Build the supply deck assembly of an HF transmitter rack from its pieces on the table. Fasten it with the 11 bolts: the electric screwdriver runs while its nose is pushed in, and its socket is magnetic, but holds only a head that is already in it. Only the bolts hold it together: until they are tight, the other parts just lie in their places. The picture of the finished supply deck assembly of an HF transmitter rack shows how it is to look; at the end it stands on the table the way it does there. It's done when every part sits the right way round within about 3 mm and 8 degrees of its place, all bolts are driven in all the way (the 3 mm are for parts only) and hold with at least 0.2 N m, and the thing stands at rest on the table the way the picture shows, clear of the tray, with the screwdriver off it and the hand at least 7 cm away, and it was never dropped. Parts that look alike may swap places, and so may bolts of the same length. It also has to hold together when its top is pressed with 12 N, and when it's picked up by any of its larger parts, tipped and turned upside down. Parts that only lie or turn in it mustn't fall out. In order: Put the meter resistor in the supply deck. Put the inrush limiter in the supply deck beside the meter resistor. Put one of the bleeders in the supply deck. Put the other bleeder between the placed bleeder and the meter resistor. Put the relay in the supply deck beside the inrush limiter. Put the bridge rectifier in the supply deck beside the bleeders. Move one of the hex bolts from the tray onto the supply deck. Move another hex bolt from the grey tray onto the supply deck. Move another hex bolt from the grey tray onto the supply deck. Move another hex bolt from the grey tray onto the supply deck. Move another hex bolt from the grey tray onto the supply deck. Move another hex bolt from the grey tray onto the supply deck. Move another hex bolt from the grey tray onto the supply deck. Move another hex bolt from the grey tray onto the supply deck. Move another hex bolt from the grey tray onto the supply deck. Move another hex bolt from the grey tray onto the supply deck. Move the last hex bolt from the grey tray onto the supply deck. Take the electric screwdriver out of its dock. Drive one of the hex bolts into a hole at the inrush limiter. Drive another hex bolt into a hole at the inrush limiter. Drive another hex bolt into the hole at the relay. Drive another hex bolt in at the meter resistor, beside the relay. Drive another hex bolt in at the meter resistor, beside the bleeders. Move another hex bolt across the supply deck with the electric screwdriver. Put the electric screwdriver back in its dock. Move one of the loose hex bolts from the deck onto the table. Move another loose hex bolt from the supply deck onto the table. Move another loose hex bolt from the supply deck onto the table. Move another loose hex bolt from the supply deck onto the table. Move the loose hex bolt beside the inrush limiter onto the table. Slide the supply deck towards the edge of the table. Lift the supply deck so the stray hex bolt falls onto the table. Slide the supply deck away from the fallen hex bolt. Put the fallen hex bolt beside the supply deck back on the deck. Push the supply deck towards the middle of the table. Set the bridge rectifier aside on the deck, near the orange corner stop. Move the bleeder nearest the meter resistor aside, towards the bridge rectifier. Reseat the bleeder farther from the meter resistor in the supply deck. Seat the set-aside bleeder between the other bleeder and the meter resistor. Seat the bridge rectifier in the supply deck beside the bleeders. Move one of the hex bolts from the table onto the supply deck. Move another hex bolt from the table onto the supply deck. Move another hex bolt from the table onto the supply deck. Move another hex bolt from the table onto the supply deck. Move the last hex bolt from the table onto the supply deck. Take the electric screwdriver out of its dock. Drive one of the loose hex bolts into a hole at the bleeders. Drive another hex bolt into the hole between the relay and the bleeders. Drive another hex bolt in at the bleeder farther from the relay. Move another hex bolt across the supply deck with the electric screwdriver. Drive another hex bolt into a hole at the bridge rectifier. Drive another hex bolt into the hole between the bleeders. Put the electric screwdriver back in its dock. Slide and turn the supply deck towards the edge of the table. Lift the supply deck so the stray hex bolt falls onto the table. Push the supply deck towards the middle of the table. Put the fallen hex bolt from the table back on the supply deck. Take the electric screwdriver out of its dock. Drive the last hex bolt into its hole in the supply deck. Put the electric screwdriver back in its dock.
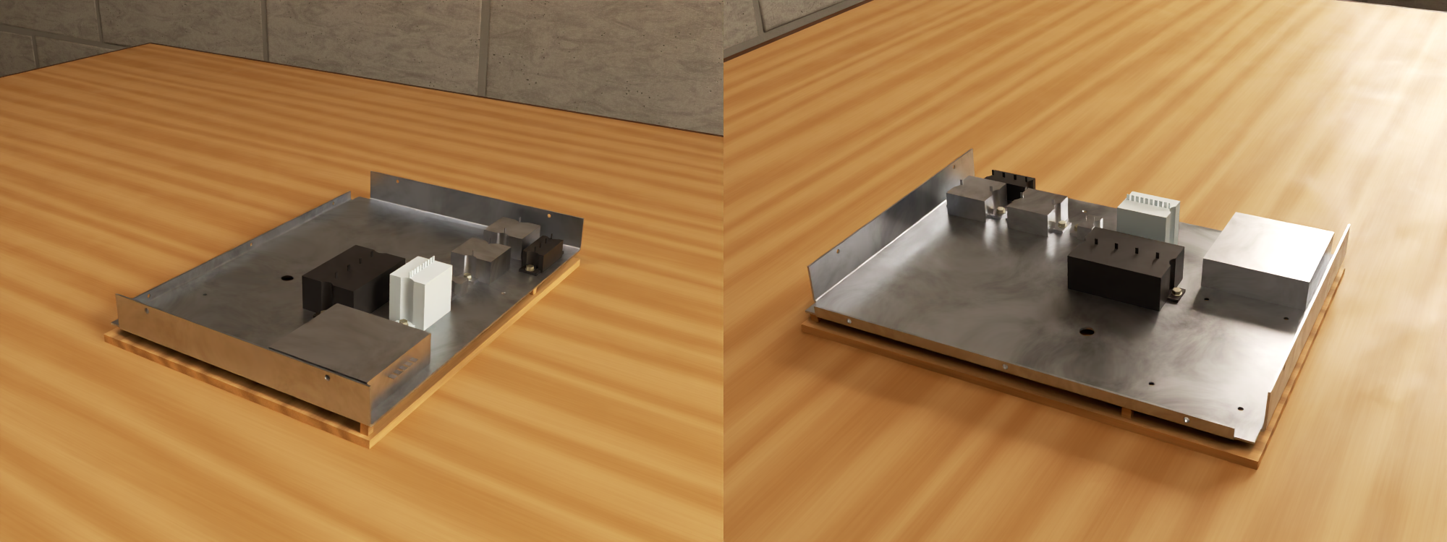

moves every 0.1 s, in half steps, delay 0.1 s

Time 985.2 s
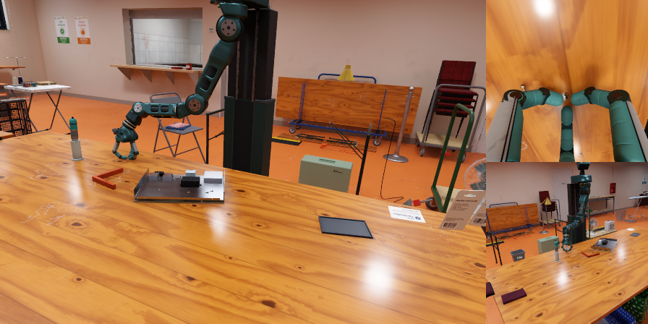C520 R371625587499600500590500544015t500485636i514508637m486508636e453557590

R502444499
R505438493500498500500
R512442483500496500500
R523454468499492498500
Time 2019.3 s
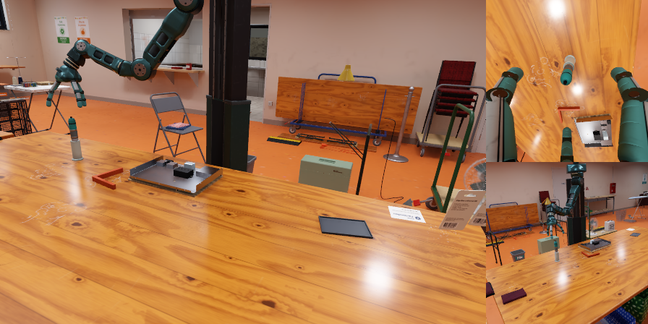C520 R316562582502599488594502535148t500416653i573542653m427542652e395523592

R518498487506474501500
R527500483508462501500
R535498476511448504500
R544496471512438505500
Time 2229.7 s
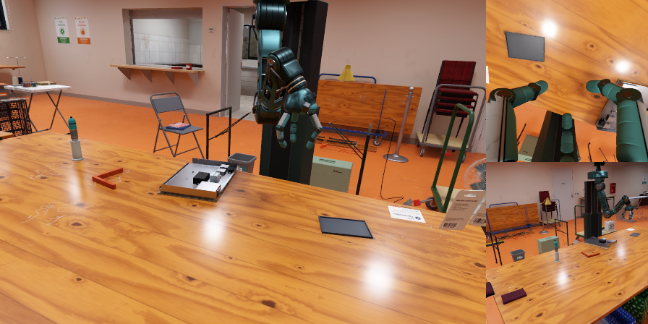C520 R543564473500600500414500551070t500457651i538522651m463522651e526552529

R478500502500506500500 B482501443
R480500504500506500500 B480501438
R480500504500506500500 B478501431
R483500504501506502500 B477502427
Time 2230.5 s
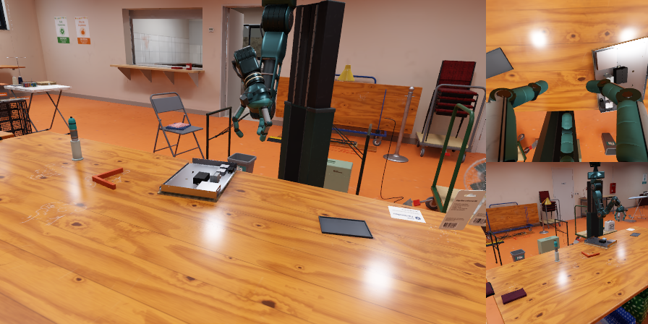C520 R512564492500600500447500585070t500457651i538522651m463522651e523552549

R495500504 B473502415
R497500503 B473502414
R498500501 B474502415
B474502415
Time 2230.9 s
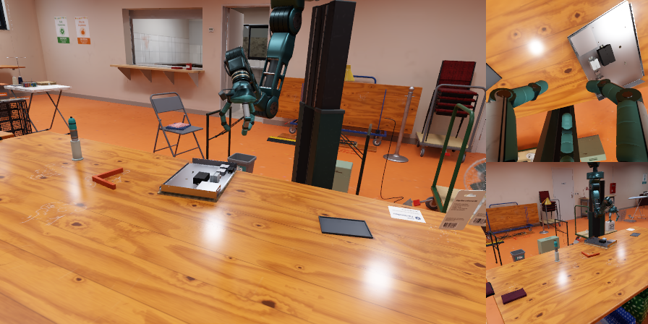C520 R501564510500600500471500596070t500457651i538522651m463522651e527552562

R500500497 B474502417
R502500496 B475502420
R505500493 B476502424
R508500491500498500500 B478502428
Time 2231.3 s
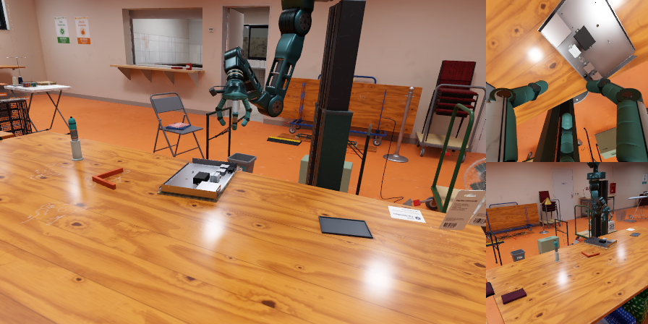C520 R496564528500600500495500600070t500457651i538522651m463522651e534552572

R507500489500496500500 B479502433
R505500488500494500500 B481502439
R506500485500494500500 B482502444
R507500481500494500500 B484501451
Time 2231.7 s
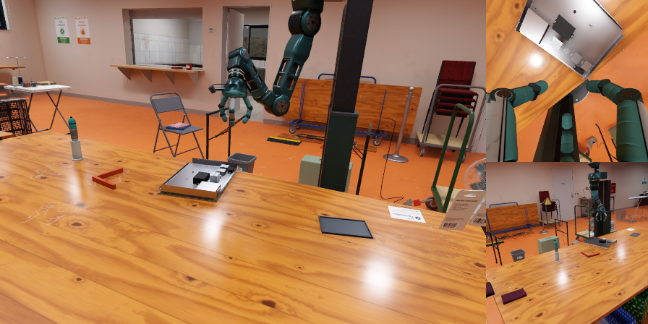C520 R496564541500600500513500599070t500457651i538522651m463522651e541552578

R507500481500494500500 B486501458
R507500481500494500500 B489501464
R506500479500494500500 B491501470
R505500481500494500500 B494501479
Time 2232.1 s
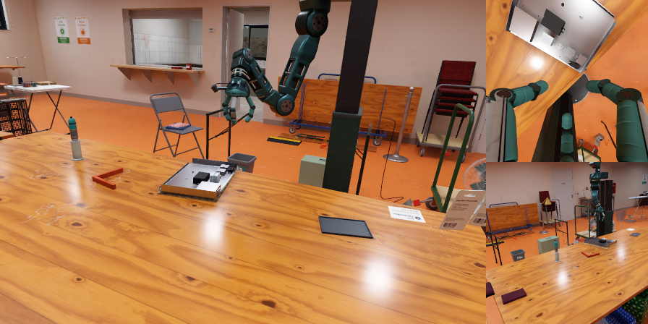C520 R498564547500600500521500598070t500457651i538522651m463522651e546552580

R506500479500494500500 B496501487
R508500478500494500500
R508500478500494500500 B503501498
R506500482500494500500 B511501499
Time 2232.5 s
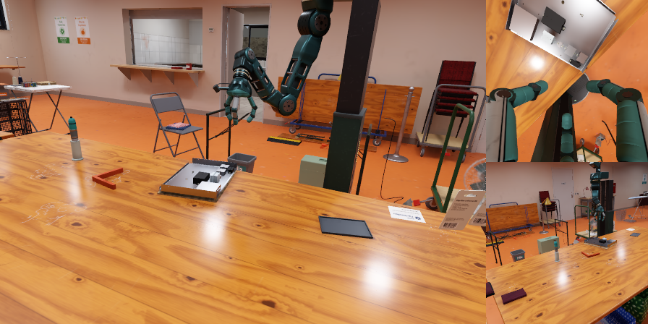C520 R500564545500600500521500598070t500457651i538522651m463522651e548552579

R502502490 B519501498
B526501496
R494502505 B532500495
R494500505 B539500494
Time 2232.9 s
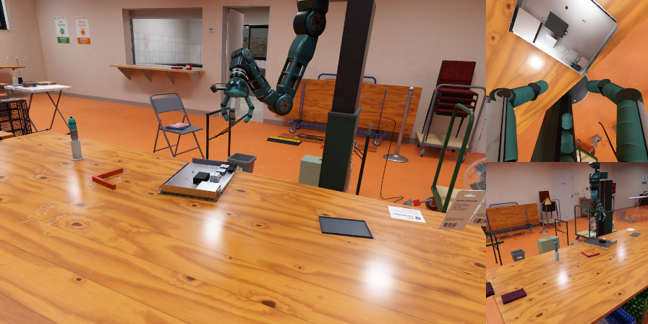C520 R495564544499600500518500598070t500457651i538522651m463522651e542552581

R498500504 B546500495
B552500496
B557500496
B562500496
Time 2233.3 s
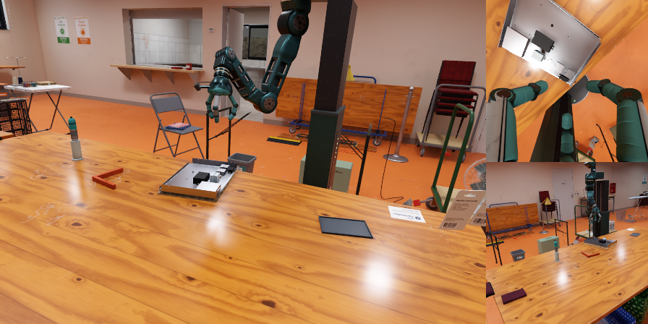C520 R478564553500600500518500598070t500457651i538522651m463522651e525552589

B565499496
B569499496
B571499497
R502500499 B574499499
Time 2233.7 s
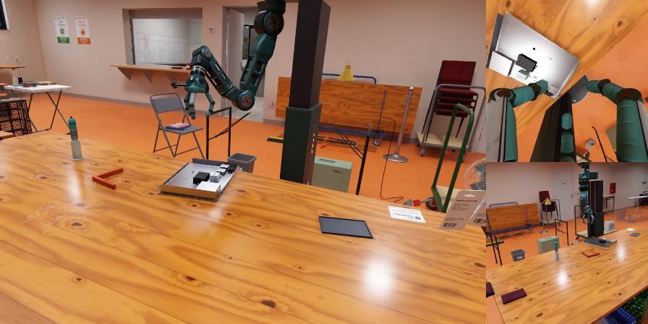C520 R453564565500600500518500598070t500457651i538522651m463522651e500552601

B574499499
R502500499 B574499500
B574499501
R503498497500498500500 B574499501
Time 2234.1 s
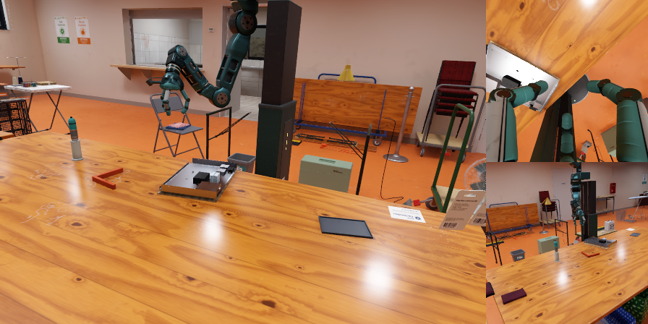C520 R425564578500600500519500598070t500457651i538522651m463522651e472552614

R500500497 B571499502
B568500502
B564500502
B559500501
